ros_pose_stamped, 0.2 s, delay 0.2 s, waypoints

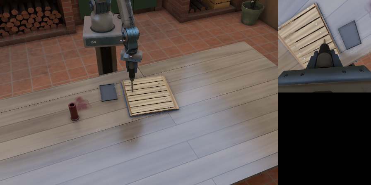R 506 152 194, 0 0 -100, -30 -95 0, 34. Base. Camera 1711 56 1097, -74 8 -66, 12 99 0
pose: {position: {x: 0.5061, y: 0.1523, z: 0.1945}, orientation: {x: 0.988, y: -0.151, z: 0.001, w: 0.000}}
gripper: {position: 0.0341}
base: {forward: 0.0000, left: 0.0000, turn_left: 0.000}

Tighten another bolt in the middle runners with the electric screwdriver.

pose: {position: {x: 0.4994, y: 0.1521, z: 0.1919}, orientation: {x: 0.988, y: -0.151, z: 0.002, w: 0.000}}
gripper: {position: 0.0242}
base: {forward: 0.0001, left: 0.0001, turn_left: -0.001}
